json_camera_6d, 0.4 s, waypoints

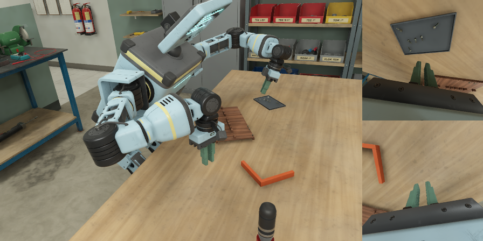R 88 127 957, 7 88 47, -77 35 -53, 17. L 420 -152 1495, -29 84 45, -3 46 -88, 10. Base. Camera 674, -7 -88 -47
{"right": {"position": [0.088, 0.127, 0.957], "rotation": [0.629, 0.321, -0.708, -0.774, 0.346, -0.531], "gripper": 0.017}, "left": {"position": [0.420, -0.152, 1.495], "rotation": [0.956, 0.272, 0.105, -0.035, 0.465, -0.885], "gripper": 0.010}, "base": [0.000, 0.000, 0.000]}

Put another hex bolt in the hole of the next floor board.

{"right": {"position": [0.088, 0.127, 0.957], "rotation": [0.628, 0.322, -0.709, -0.775, 0.346, -0.529], "gripper": 0.017}, "left": {"position": [0.451, -0.170, 1.542], "rotation": [0.729, 0.227, 0.646, 0.558, 0.350, -0.753], "gripper": 0.010}, "base": [0.000, 0.000, 0.000]}
